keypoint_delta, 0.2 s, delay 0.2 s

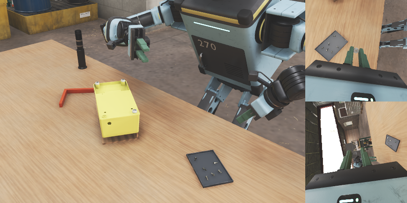R -24 357 912, 33 8 -94, -7 100 6, 28. L 279 507 765, -43 80 43, 71 0 70, 16. Base. Camera 656, 0 51 86, 100 0 0

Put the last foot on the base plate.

R500501500499501500499501500 L439482509458442534465442541 B500500500
